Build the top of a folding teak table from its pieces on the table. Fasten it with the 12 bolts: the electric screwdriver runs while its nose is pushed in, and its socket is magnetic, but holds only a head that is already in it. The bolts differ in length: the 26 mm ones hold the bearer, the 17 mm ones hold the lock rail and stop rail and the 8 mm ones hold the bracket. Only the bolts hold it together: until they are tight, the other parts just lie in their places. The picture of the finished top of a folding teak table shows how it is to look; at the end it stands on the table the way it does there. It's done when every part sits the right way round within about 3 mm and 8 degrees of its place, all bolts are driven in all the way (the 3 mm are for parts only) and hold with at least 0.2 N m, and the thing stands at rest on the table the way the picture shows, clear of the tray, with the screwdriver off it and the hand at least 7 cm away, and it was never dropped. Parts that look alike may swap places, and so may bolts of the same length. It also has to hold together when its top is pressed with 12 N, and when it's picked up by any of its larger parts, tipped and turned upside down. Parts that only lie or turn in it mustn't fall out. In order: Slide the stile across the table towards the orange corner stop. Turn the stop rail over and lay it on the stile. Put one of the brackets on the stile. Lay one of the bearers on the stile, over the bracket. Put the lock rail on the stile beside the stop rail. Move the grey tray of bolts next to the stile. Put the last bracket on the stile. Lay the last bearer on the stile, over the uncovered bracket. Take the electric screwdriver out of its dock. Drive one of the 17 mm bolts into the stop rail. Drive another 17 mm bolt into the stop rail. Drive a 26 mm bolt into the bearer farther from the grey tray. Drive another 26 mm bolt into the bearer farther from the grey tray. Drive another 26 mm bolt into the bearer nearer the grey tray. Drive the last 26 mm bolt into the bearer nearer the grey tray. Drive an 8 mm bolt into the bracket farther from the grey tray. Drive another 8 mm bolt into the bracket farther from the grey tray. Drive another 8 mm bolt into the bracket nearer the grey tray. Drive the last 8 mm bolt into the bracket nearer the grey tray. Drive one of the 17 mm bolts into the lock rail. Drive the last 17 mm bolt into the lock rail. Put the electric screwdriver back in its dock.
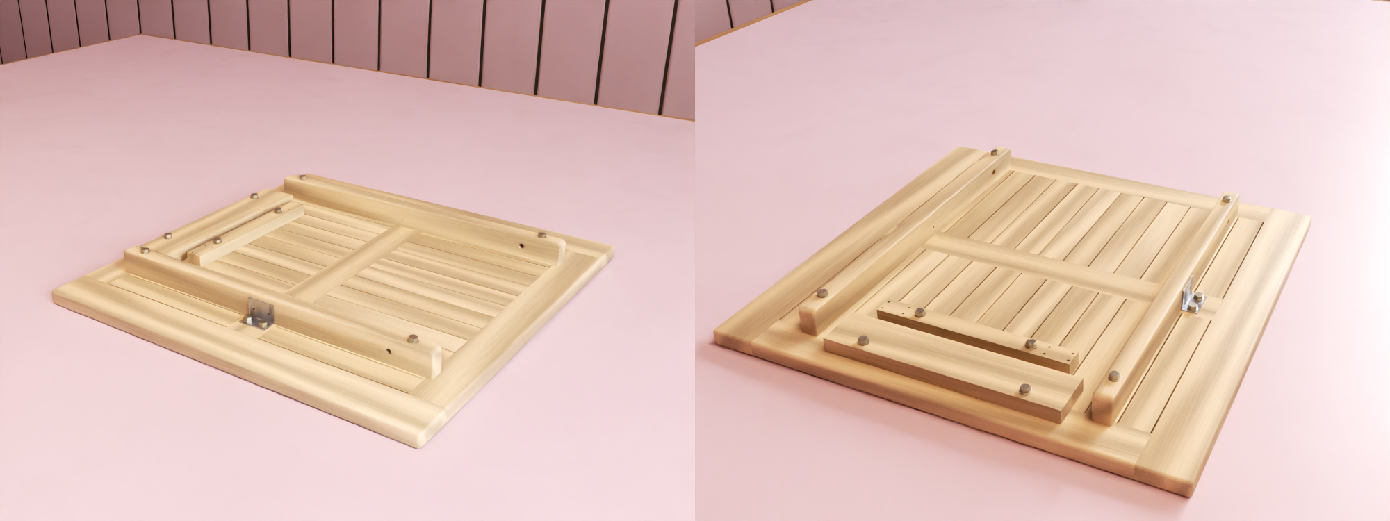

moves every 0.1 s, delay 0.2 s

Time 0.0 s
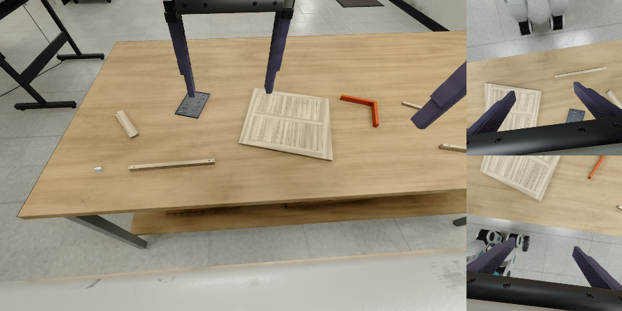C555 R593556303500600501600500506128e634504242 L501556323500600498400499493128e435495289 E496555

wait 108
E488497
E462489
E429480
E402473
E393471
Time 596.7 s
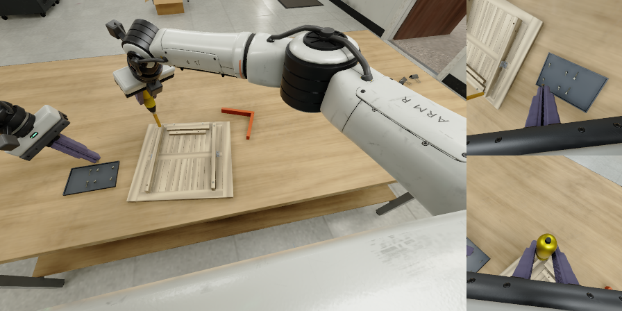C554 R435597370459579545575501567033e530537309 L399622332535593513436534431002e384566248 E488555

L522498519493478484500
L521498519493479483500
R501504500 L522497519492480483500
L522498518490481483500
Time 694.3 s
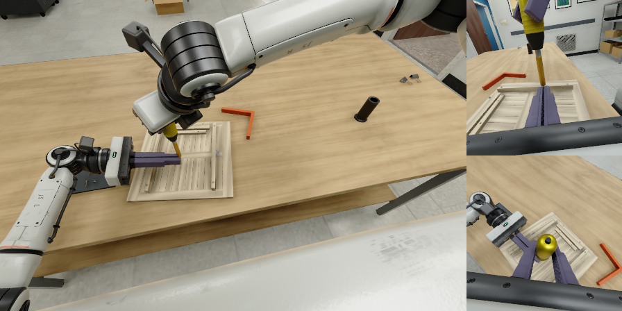C555 R462582328455579542570501572032e565512313 L465616327595525519520500402002e407596239 E488555

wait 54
L500500500500500500514
R500500499 L500500500500500500508
hold
hold
R500500500
hold
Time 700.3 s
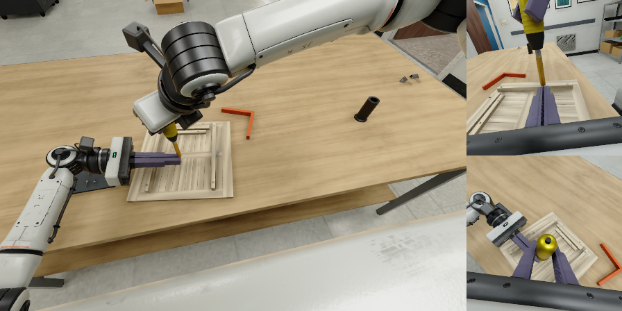C555 R462582328455579542570501572032e565512313 L465616327595525519520500402010e407596238 E488555

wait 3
R500498500
hold
L499499499
L496498499
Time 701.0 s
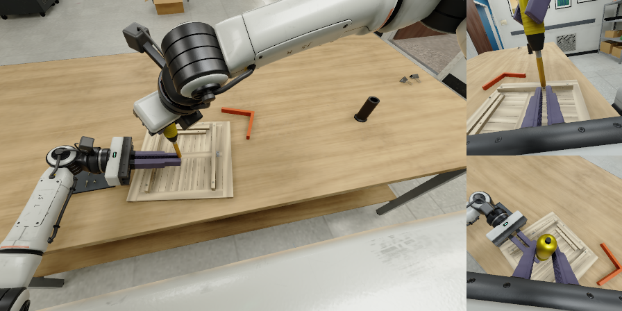C555 R462583328455579542570501572032e565512313 L465616327595525519520500402009e407596238 E488555

R501500500 L488497498501500501500
R503501502 L480496497503501503500
R512503508500501500500 L474497496507503509500
R522506516500502500500 L472501497511505516500
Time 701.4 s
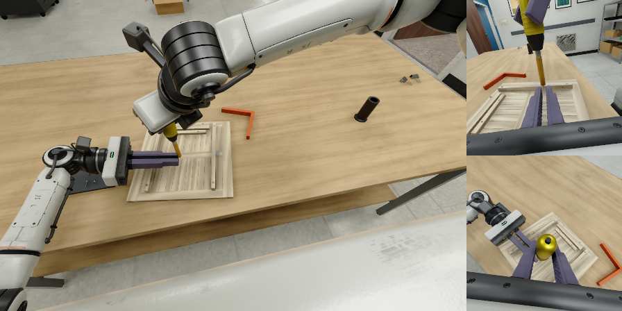C555 R462582328455579542570501572032e565512313 L462616327595526520520500402009e406596238 E488555

R531509522500502500500 L472504497513507520500
R537510525500503500500 L472504497514509522500
R538512526500503500500 L471505498514511522500e486485504
R536514525500503499500 L470505498513512522500
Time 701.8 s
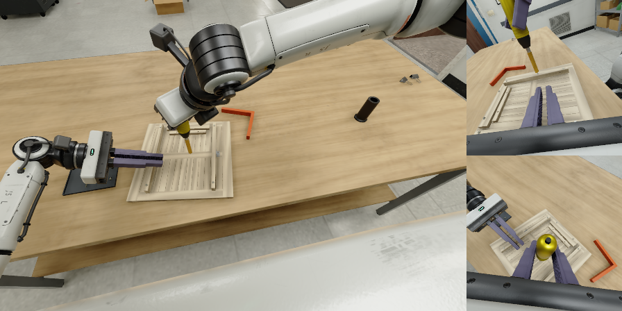C555 R471585335456579543571501570032e573515313 L450616325589542518511518402009e399591237 E488555

R528517519500503499500 L469505498512513522500
R517516511 L469504498512515522500
R508515505 L469504499511516521500
R503513501 L468504499509516521500
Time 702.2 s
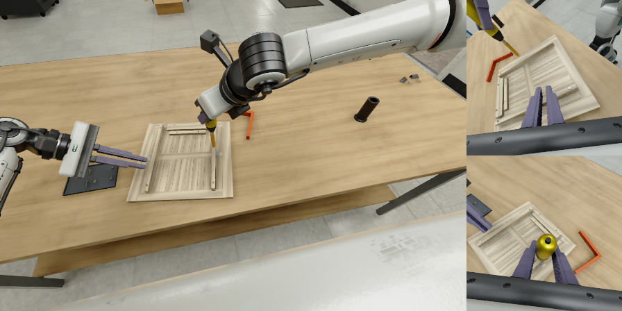C555 R486592345458579545574501567032e586519311 L437618324574566515485537408009e392584239 E488555

R500508499 L468504499508517520500
R500503499 L468503498507518520500
L468504498505519520500
L467504498504520521500
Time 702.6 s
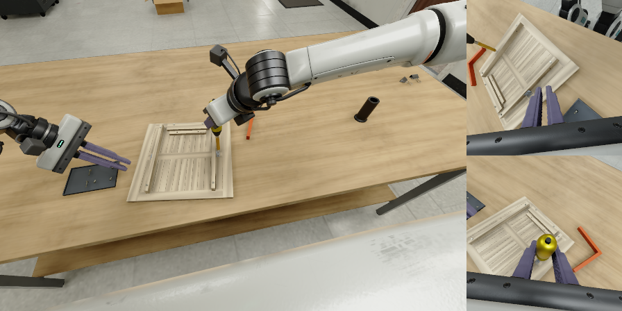C555 R488598346459579545575501567032e588523311 L423620324553584510451540423009e387577242 E488555

L467504498503520520500e497490507
Re499496500 L468503497502520519500
L469503497500520519500
L470503498499520518500
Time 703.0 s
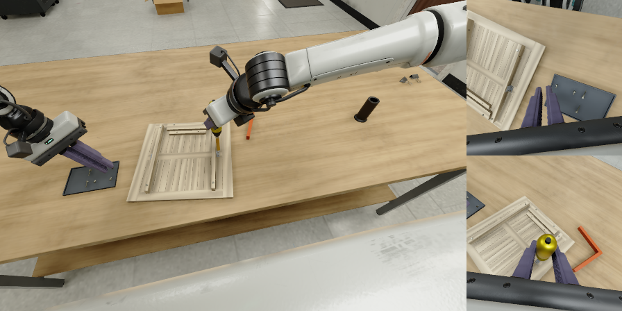C555 R488598346459579545575501567032e588523311 L409622323527596504420525445009e385571245 E488555

L477509498499515513500
L486515498499509508500
L493516499500504504500
L498513500
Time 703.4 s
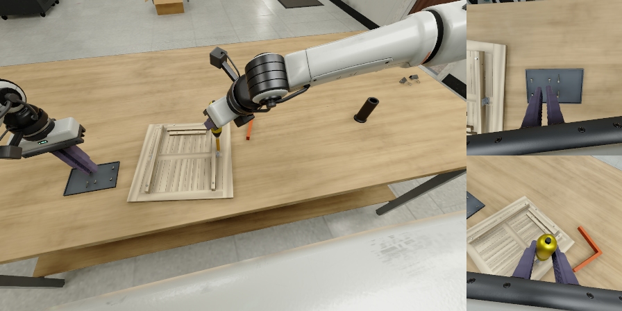C555 R488599346459579545575501567032e587522311 L397625322504600499405503470009e384568247 E488555

L500508500
hold
hold
hold
